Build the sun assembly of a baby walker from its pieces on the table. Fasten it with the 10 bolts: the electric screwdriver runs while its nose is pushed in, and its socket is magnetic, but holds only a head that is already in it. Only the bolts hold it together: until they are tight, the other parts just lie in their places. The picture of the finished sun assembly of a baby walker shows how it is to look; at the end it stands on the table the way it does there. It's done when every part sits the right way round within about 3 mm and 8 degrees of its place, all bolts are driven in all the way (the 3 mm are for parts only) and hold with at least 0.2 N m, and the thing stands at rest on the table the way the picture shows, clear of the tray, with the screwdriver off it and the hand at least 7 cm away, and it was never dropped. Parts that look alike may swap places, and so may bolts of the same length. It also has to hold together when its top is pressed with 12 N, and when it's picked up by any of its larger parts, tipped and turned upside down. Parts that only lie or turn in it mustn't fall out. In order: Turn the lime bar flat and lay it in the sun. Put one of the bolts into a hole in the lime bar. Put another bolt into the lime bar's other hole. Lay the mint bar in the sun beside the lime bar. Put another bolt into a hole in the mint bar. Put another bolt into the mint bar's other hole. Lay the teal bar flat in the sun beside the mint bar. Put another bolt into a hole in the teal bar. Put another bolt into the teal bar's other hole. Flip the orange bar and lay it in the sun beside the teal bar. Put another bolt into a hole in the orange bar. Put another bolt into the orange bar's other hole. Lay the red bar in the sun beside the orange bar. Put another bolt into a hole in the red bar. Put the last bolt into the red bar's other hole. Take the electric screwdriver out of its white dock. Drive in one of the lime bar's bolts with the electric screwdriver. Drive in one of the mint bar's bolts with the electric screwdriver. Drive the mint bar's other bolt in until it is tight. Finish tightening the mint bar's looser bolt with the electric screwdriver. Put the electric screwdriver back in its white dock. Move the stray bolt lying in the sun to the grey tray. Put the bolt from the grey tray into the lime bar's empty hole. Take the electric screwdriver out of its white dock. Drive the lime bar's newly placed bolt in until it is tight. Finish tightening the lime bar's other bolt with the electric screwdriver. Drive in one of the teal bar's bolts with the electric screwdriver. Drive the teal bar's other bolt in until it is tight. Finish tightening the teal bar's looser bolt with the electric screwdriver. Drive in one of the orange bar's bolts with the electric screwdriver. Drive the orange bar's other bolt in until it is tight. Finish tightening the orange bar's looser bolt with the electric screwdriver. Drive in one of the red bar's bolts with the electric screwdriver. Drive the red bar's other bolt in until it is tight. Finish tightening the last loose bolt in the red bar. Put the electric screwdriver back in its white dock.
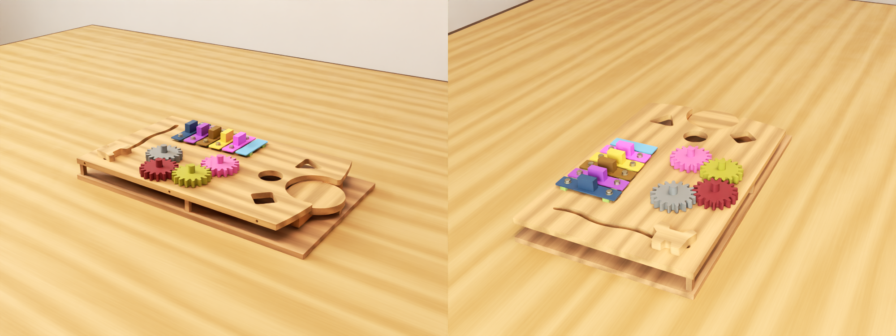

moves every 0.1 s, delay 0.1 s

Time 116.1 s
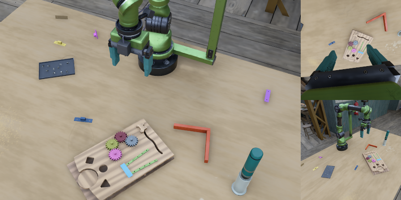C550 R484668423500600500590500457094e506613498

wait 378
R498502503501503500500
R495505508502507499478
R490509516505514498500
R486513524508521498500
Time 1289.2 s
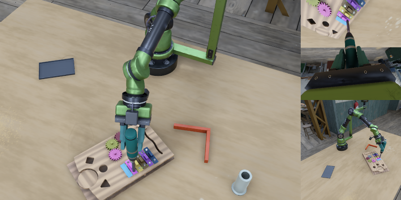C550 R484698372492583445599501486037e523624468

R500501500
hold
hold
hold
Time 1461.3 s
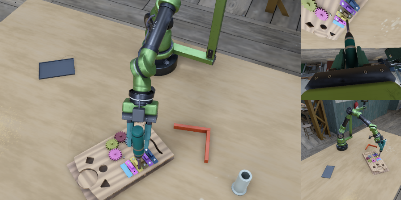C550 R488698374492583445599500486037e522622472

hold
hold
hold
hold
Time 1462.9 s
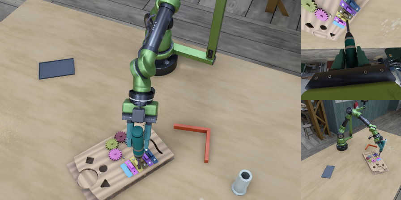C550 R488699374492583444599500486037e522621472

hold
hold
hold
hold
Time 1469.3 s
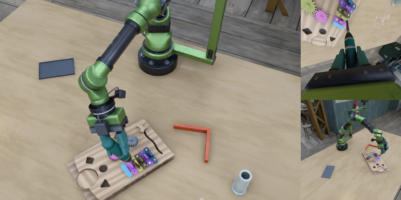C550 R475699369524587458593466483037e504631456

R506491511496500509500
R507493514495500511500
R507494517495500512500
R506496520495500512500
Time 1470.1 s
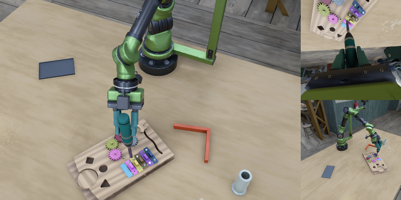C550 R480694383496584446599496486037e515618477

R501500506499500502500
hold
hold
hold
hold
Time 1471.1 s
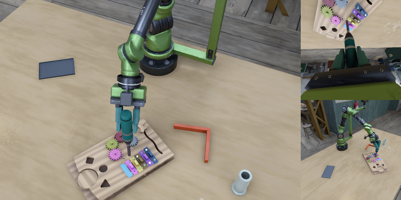C550 R480695385493583444599499486037e516617482

hold
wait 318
R502499499500502500500
R504500497500504500500
R506501496500506500500
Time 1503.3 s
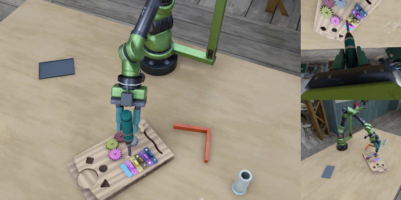C550 R481695385492583445599499484037e516617481

R507501496500508500500
R505502497499507500500
R503502498499504500500
R501502499500502500500
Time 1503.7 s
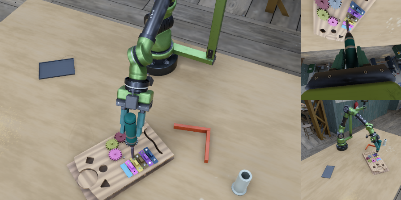C550 R483696383486583445597499474037e521618480

R500502500500502500500
R500502500500501500500
R500502500
R500501500
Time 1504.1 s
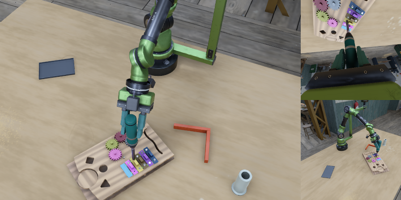C550 R483697383485583446596499472037e522619479

R501501500500498501500
R504500501499491502500
R505500502499485504500
R506500502500483505500
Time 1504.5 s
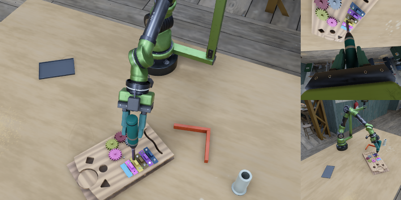C550 R484698383488582444598501481037e520618480

R506501502500482505500
R505501502500482505500
R505501502500482505500
R506501502501482506500
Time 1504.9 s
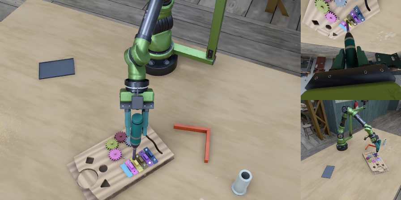C550 R487698384498581442599508508037e515617482

R506501501501482506500
R503500501502482503500
R500500501502483501500
R500500500502483501500
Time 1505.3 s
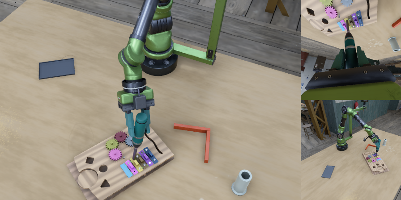C550 R489698384509583445592513536037e512617481

R500499500502482501500
R500499500503482501500
R500499500503483501500
R501499500502483501500
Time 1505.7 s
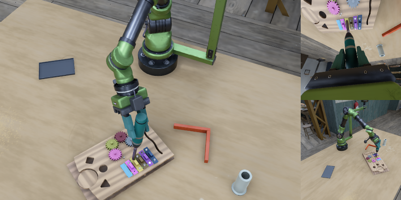C550 R489698384522585453579513560037e509618476

R500500500502484501500
R500500500501491500500
R499500500
R496499499501500498500
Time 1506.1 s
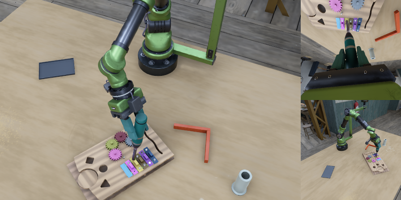C550 R489699384530586459567512574037e507620472

R493498498501501495500
R492497498500507494500
R492497498500513495500
R492497498501515495500
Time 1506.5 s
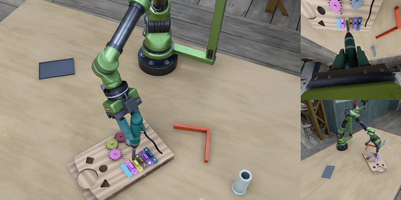C550 R487698384533585458572506569037e505621470

R493497498500515495500
R494498498500516496500
R496499499500516498500
R498499499500516499500
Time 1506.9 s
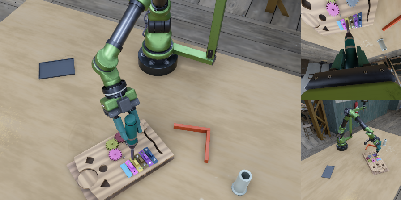C550 R484698383529583452585500552037e506620472

R499499500500516500500
R499499500500515500500
R500499500500515500500
R500499500500516500500
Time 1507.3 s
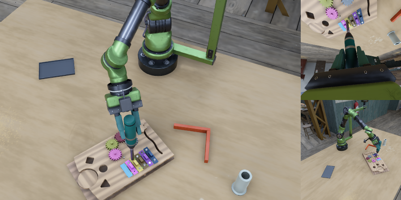C550 R483698383515583446596500527037e509619476

R500500500500516500500
R499499500500516500500
R499498500500516500500
R499499500500516500500e507499504
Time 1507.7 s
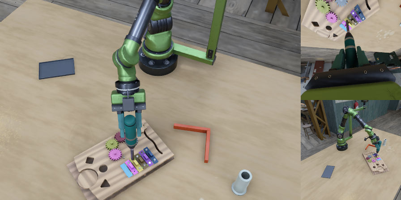C550 R483698382502583444600500502037e513618478

R499500500500514500500
R500500500500508500500
R500501500
hold
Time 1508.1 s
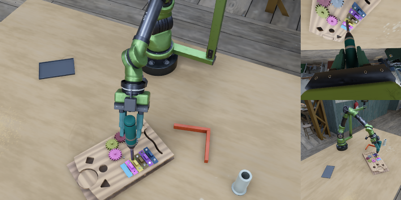C550 R483698382492583445599499486037e516618479

hold
hold
hold
hold
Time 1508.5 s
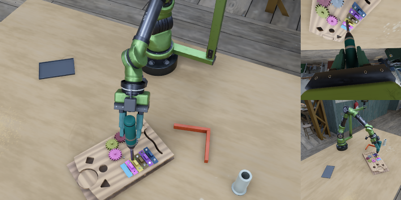C550 R483698382492583444599499486037e516618479

hold
hold
hold
hold
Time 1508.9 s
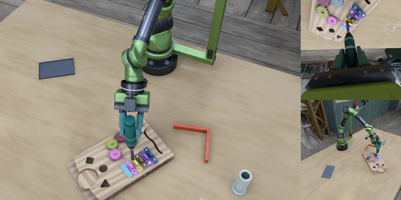C550 R483698382492583444599499486037e516618479

hold
hold
hold
hold
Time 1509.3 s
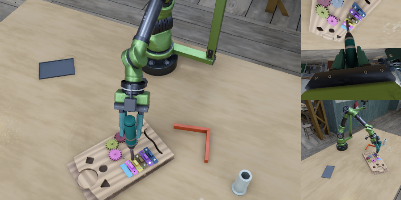C550 R483698382493583444599499486037e516618479

hold
hold
hold
hold
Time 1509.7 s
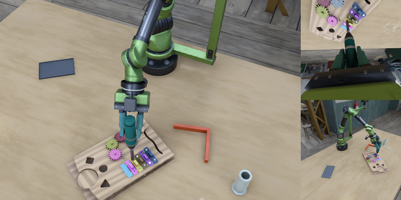C550 R483698382492583444599499486037e516618479

hold
hold
hold
hold
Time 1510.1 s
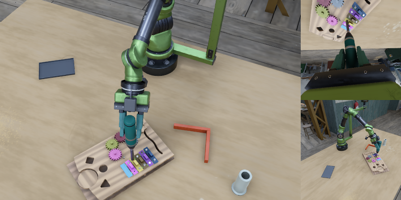C550 R483698382492583444599499486037e516618479

hold
hold
hold
hold
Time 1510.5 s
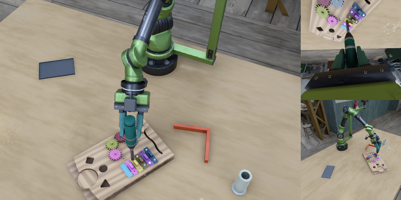C550 R483698382492583444599499486037e516618479

hold
hold
hold
hold
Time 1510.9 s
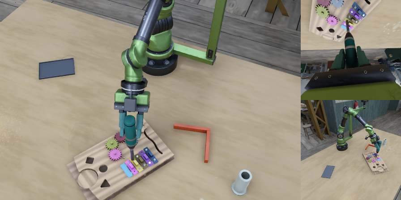C550 R483698382492583444599499486037e516618479

hold
hold
hold
hold
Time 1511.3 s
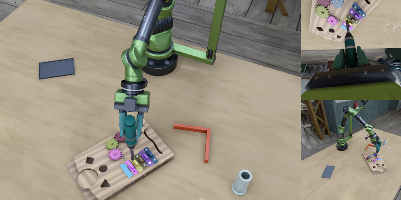C550 R483698382492583444599499486037e516618479

hold
hold
hold
hold
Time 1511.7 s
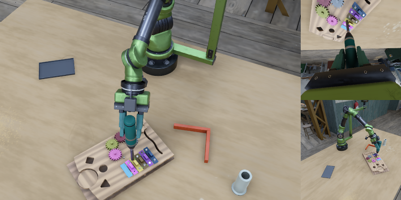C550 R483698382492583444599499486037e516618479

hold
hold
hold
hold
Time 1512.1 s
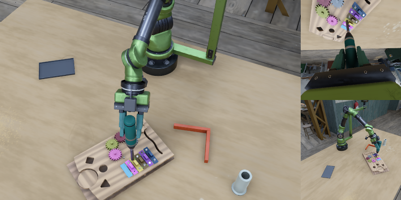C550 R483698382492583444599499486037e516618479

hold
hold
hold
R502500500
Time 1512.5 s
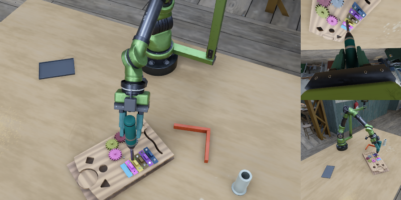C550 R483698382492583444599499486037e516618479

R503500500
R501500501
R498499502
R498499500
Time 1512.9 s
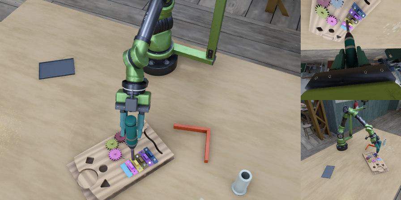C550 R483698383492583444599500486037e516618479

R498500498
R500500499
R501500501
R500499502
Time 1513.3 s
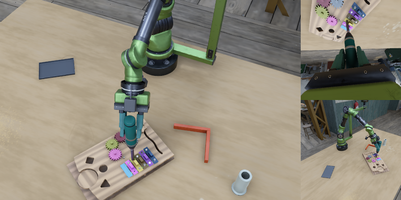C550 R483698382493583445599499486037e516618479

R498499502
R498500499
R501500498
R501500500
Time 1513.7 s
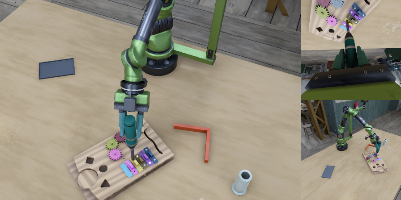C550 R483698382493583445599499486037e516617479

R501500502
hold
R500500500
R499500499
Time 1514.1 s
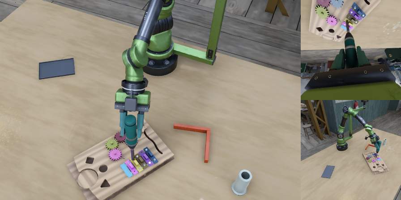C550 R483698383492582444599499486037e516617480

hold
hold
hold
hold
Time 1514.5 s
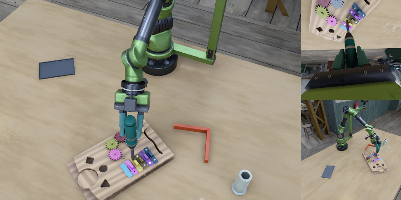C550 R483698383493583444599499486037e516618479

hold
hold
hold
hold
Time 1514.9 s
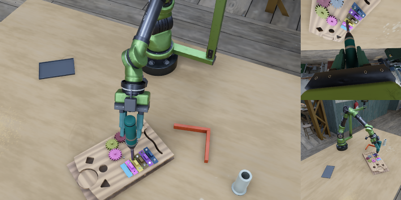C550 R483698383493583444599499486037e516618479

hold
hold
hold
hold
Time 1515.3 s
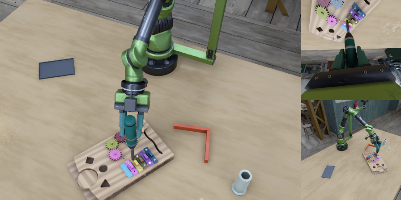C550 R483698383493583444599499486037e516618479

hold
hold
hold
hold
